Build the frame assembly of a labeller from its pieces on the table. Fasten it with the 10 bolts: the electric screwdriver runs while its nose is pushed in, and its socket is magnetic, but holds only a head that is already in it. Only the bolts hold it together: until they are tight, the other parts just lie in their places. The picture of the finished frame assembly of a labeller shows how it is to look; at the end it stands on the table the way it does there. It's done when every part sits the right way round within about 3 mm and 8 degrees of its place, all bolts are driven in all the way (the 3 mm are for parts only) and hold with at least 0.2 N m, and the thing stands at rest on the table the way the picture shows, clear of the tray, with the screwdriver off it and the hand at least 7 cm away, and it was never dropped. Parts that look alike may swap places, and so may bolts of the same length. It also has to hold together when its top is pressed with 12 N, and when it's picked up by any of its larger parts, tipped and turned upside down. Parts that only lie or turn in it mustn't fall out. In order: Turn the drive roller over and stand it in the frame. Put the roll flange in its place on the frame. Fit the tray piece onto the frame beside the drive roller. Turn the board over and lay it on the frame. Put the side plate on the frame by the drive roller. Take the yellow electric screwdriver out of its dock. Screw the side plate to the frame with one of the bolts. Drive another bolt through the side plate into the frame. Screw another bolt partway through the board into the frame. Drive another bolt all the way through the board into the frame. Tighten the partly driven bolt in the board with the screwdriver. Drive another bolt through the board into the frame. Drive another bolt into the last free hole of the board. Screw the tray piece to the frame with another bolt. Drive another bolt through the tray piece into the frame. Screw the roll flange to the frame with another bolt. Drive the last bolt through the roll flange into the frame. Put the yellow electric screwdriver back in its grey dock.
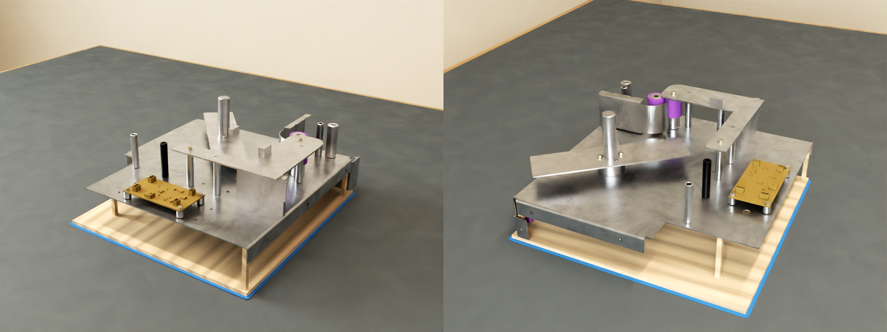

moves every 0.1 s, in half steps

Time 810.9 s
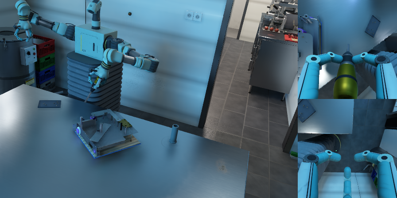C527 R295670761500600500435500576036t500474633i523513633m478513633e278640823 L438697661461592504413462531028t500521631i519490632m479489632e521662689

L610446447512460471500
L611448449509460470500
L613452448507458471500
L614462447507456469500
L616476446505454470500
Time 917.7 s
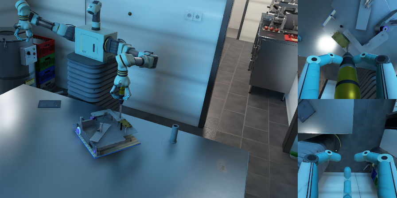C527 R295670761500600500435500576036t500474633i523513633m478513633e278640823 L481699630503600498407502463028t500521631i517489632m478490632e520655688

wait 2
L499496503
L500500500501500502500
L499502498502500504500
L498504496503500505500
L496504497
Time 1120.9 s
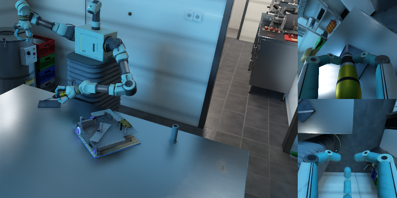C527 R295670761501600500435500576036t500474633i523513633m478513633e278640823 L369739693412545515532533589028t500522633i517488631m478494631e491704683

L499498503458524506500
L499498503458524506500
L499498503458524506500
L500498504460522505500m524507482
L504496503471516504500
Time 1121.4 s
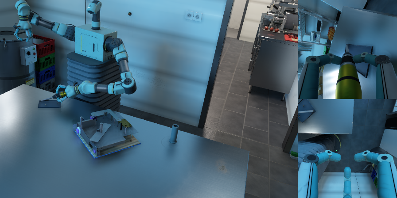C527 R295670761501600500435500576036t500474633i523513633m478513633e278640823 L369739693412545516543559568028t500522633i517488631m478494630e490699680

L506496503
L510496502i479512484
L514496502
L516494501
L516492501m524507482
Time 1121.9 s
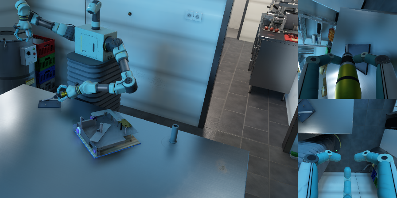C527 R294670761501600500435500576036t500474633i523513633m478513633e278640823 L371739693412545516544562565028t500522633i517488631m478493631e491698679

L513488500504498498500t500485489e507486496
L511484499510494497500
L509486500529484494500
L506488499545474492500
L506492499559468492500t500485490
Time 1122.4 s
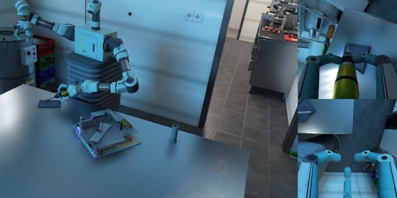C527 R294670761501600500435500576036t500474633i523513633m478513633e278640823 L373737693412545515539548579028t500522632i517488631m478493631e493697680

L508494498565464491500i478512483
L508494498567464490500
L506494499567464490500m524508482
L506494499567464490500
L506494499567464490500
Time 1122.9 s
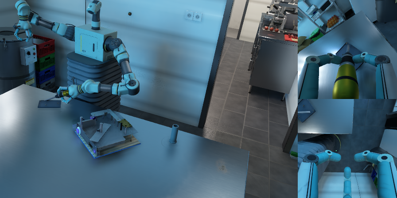C527 R294670761501600500435500576036t500474633i523513633m478513633e278640823 L374737692412545514517502599028t500522632i517488631m478493631e496703684

L506494499567464490500
L504492500565464491500
L504494500559468492500
L504492500548472493500i478512483
L504494500529482496500
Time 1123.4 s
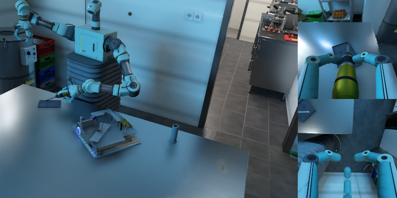C527 R294670761501600500435500576036t500474633i523513633m478513633e278640823 L374736692412545513492459591028t500522632i517488632m478493631e497708688

hold
L501496502504498500500
L501496502
hold
Li478511483
hold
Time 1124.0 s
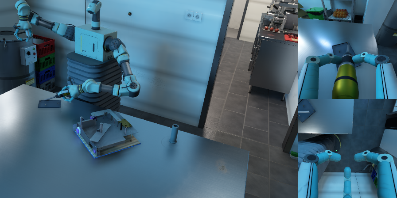C527 R294670761501600500435500576036t500474633i523513633m478513633e278640823 L374736692411545513490456589028t500522632i517488632m478493631e497709689

hold
hold
hold
hold
Lm524509482
hold
hold
hold
hold
hold
hold
hold
Lt500486491
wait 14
Lm525509481
Li478511482
hold
hold
Lm524509482
hold
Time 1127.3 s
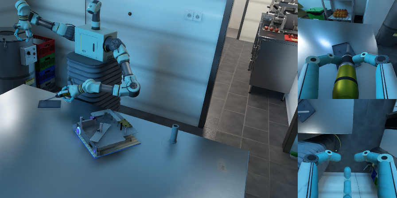C527 R294670761501600500435500576036t500474633i523513633m478513633e278640823 L374736692411545513490456589028t500522632i517487631m478493631e497709689

hold
Lm525509481
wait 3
L499490503501500497500
L496478502500500491500
L486458503498500479500
L471438501494502463500m524508482
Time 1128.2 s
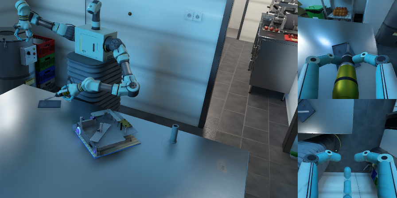C527 R294670761501600500435500576036t500474633i523513633m478513633e278640823 L374735692413547513489456589028t500522632i517487631m478493631e495708687

L456424503492502450500
L446418504491500439500
L438422507490500433500m525509481
L435428509489500431500
L429436510488500430500
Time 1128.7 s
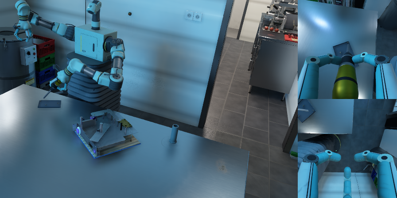C527 R294670761500600500435500576036t500474633i523513633m478513633e278640823 L363720692441580510474470592028t500521632i517487631m478493631e464688670

L425442512489500431500
L421450512489498431500
L422460514489498436500
L432470513490500447500
L451478510493500461500
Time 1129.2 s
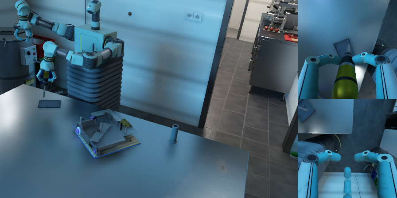C527 R294670762501600500435500576036t500474633i523513633m478513633e278640823 L347712695486599503464492593028t500522632i517487631m478493631e423659674

L471486504494500476500
hold
L498494501t500487492
hold
hold
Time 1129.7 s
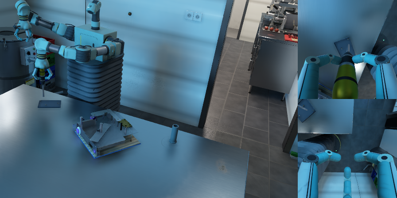C527 R294670761501600500435500576036t500474633i523513633m478513633e278640823 L344711695497600500464499593028t500522632i517487631m478493631e414654679

hold
hold
Lm525508480
hold
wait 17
Lm526508480
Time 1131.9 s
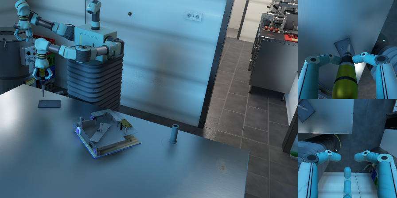C527 R294670761501600500435500576036t500474633i523513633m478513633e278640823 L343711695497600500464499593028t500522632i517487631m478493631e414654679

hold
hold
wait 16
Lt500487493
hold
hold
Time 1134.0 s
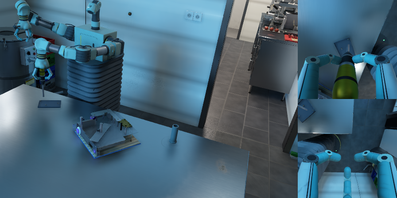C527 R294670762501600500435500576036t500474633i523513633m478513633e278640823 L343711695496600500464499593028t500521632i517487632m478493631e414654679

Li478512481
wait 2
L503496501500498500500
L499498503500492500500
L496502505499480498500
L491508509496466497500
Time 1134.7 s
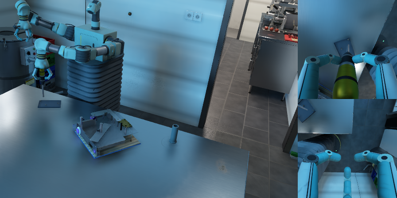C527 R294670761501600500435500576036t500474633i523513633m478513633e278640823 L343711695497600500460499592028t500521632i517487632m478493631e414655679

L488512511495456498500
L489510510495458498500
L493506508496470500500
L497500504497484499500
hold
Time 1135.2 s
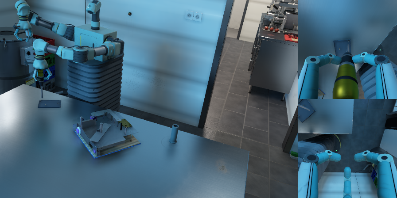C527 R294670762501600500435500576036t500474633i523513633m478513633e278640823 L341714697499600496439502579028t500522632i517487632m478493631e410656682

L503496501500498500500
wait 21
Lt500488492
hold
hold
hold
hold
hold
hold
hold
hold
hold
hold
hold
hold
hold
hold
hold
hold
hold
hold
hold
L501496502t500488493
L501500502
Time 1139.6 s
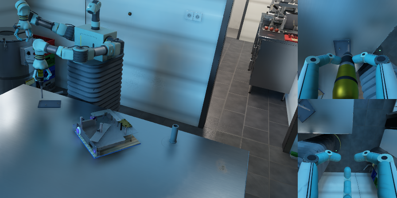C527 R294670761501600500435500576036t500474633i523513633m478513633e278640823 L340714697499600496438502578028t500522632i517487632m478493631e410656682

L498502501
L498506501501500502500
L496506500
L496506500
L496506500
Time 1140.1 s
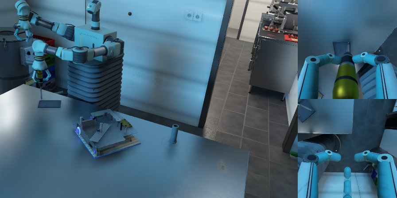C527 R294670761501600500435500576036t500474633i523513633m478513633e278640823 L339716696498600497438501578028t500522632i517487632m478493631e409658682

L497506499
L497506499
L497504499
L498504501501500502500
L500504500
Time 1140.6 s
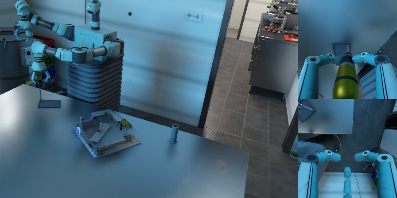C527 R294670762501600500435500576036t500474633i523513633m478513633e278640823 L338718696498600497438501578028t500522632i517487632m478493631e408659683

hold
L503502501
L503502501
L503502501i477511481
L503502501
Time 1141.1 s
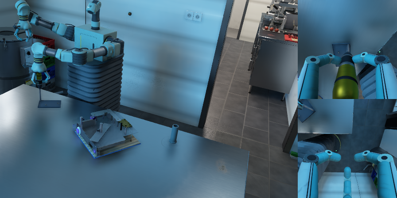C527 R294670762501600500435500576036t500474633i523513633m478513633e278640823 L338720696498600497438501578028t500522632i517487632m478493631e408660683

L504502503
L504502503
L503496501
L503494501
hold
hold
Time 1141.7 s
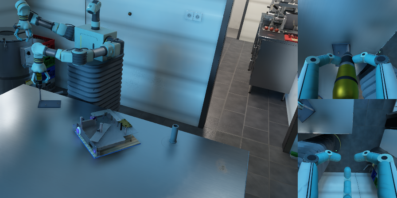C527 R294670761501600500435500576036t500474633i523513633m478513633e278640823 L338720696498600497438501578028t500522632i517487632m478493631e408660683

hold
hold
hold
hold
hold
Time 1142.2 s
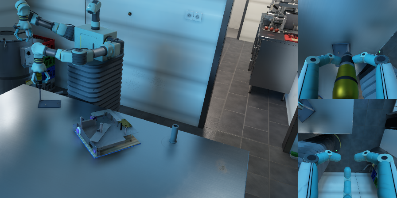C527 R294670762501600500435500576036t500474633i523513633m478513633e278640823 L337720696498600497438501578028t500522632i517487632m478493631e408660683

hold
hold
hold
hold
hold
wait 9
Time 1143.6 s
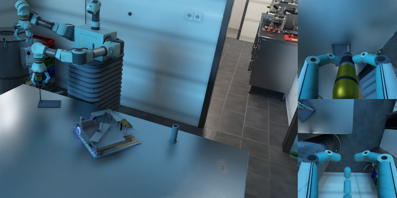C527 R294670762501600500435500576036t500474633i523513633m478513633e278640823 L338720696498600497438501578028t500522632i517487632m478493631e408660683

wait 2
L504496503
L504498503
L505498502500486500500
L510498497500458500500
L514498497500432500500
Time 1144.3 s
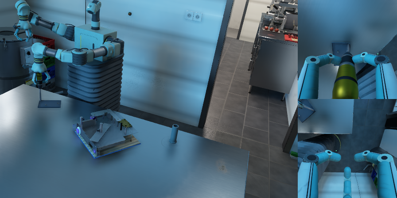C527 R294670762501600500435500576036t500474633i523513633m478513633e278640823 L338720696498600497428501570028t500522632i517487632m478493631e408661683

L518498495500416500500
L518498495500410500500
L516498496500408500500
L516498496500408500500e500524500
L514498497500410500500
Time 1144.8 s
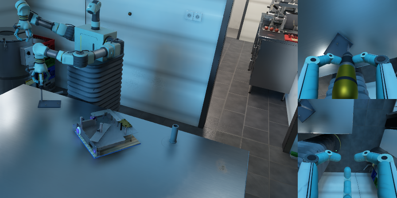C527 R294670762501600500435500576036t500474633i523513633m478513633e278640823 L341720695500600497402500518028t500522632i517487632m478493631e410664682

L511498499500424500500
L505496504500450500500
L497496511
L492496515
L492498515499510498500
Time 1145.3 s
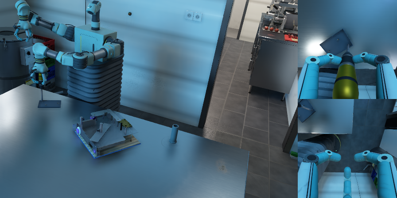C527 R294670761501600500435500576036t500474633i523513633m478513633e278640823 L341720696501600497401500483028t500522632i517487631m478493631e409666682

L497498511500534500500
L501498506500556500500
L504498503500570500500
L504498503500574500500e500492500
L503498501500574500500
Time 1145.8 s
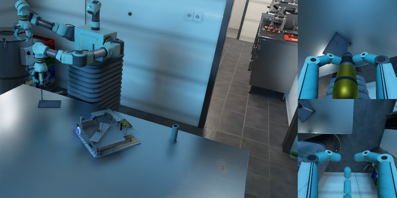C527 R294670762501600500435500576036t500474633i523513633m478513633e278640823 L340720697500600496403501525028t500522632i517487631m478493631e409664683

L501498502500570500500
L497498504500562500500
L494498505501550502500
L490498507501540502500
L489498506500528500500i478512481
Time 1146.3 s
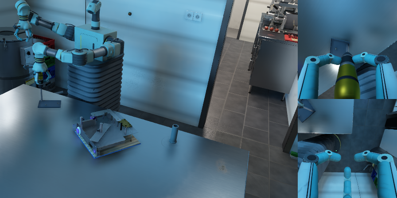C527 R294670762501600500435500576036t500474633i523513633m478513633e278640823 L339720698499600497420501561028t500522633i517487631m478493631e408662683

L490498507500518500500m526508481
L494498505
hold
L501496502m526508481
L503494501
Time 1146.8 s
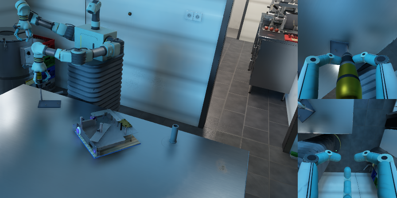C527 R294670762501600500435500576036t500474633i523513633m478513633e278640823 L337720699499600496424502565028t500522633i517487631m479492631e407661684

L504490500501498502500
L506484499501494502500i477511481m526509480
L512478496501484502500
L520476494502470504500
L531478490503460510500
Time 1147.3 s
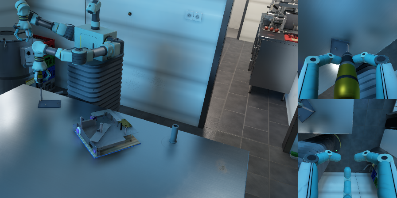C527 R294670762501600500435500576036t500474633i523513633m478513633e278640823 L339717698498600497417500556028t500522633i517487631m479492631e408660683

L550484487507458521500m525509480
L569496484510466536500e615566440
L588510483512480553500
L598524485512492566500
L601534486511498573500
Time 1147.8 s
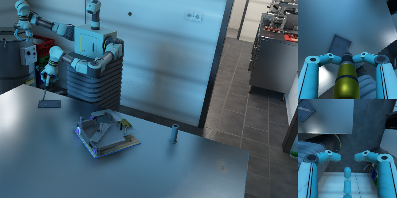C527 R294670761501600500435500576036t500474633i523513633m478513633e278640823 L353719694466594502414468539028t500522633i517487631m479492631e434674671

L598544489512500575500
L594552489512500575500i477511481
L587560490512500575500
L579564492511500573500
L566562492508500563500m525509481
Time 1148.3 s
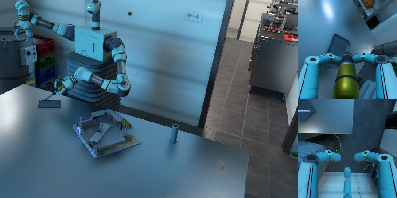C527 R294670762501600500435500576036t500474633i523513633m478513633e278640824 L369730693426567509440428535028t500522633i517487631m479492631e481705680

L549548495505498549500
L529532496503498532500
hold
hold
L501498502499500503500t500487492m524509482
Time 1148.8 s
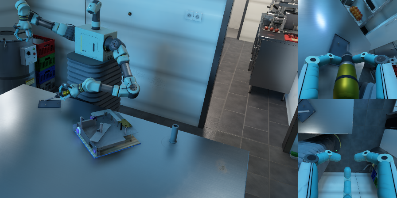C527 R294670761501600500435500576036t500474633i523513633m478513633e278640823 L375736692412547510458415532028t500522633i517487631m479492631e496713692

hold
hold
hold
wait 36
Lt500487491
hold
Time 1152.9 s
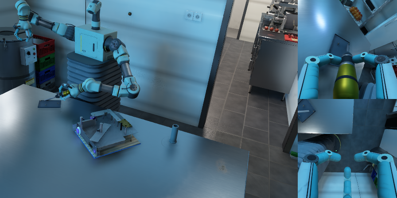C527 R294670761501600500435500576036t500474633i523513633m478513633e278640823 L375736692412547510458415532028t500522633i517486631m478492631e496714692

hold
Lm524509483
hold
L501500502m524510482
L497504504
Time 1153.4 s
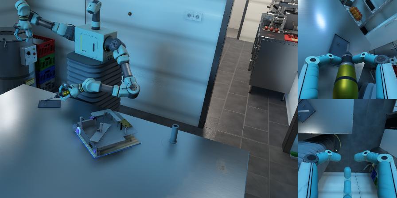C527 R294670761501600500435500576036t500474633i523513633m478513633e278640823 L374736692412547510458415532028t500521632i516486631m478492631e496714692

L496506505501502502500
L494506505m524509482
L494506505
L494506505
L494504505
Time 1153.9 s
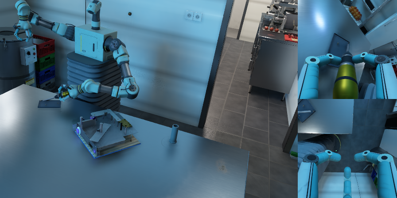C527 R294670761501600500435500576036t500474633i523513633m478513633e278640823 L373738692412546511459415532028t500521632i516486631m478492631e495715692

L495500507
L495498507
L495496507
L496496505
L497496504
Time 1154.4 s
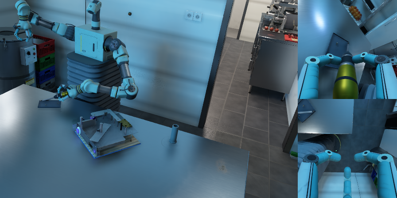C527 R294670761501600500435500576036t500474633i523513633m478513633e278640823 L371739693412546511459415532028t500521632i516486631m478492631e493716693

hold
hold
Li479512481
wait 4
Lm525509481
L501496502
L498496501
Lm524509482
L498496501
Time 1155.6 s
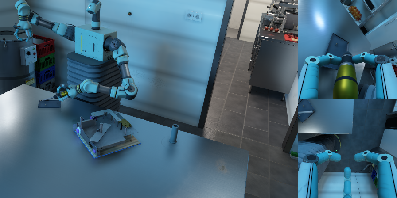C527 R294670761501600500435500576036t500474633i523513633m478513633e278640823 L371739694412546511459415532028t500521632i517486631m478492631e493717693

L498496501i479513481m525509481
L496496502
L496496500
Lm525510481
L497496499
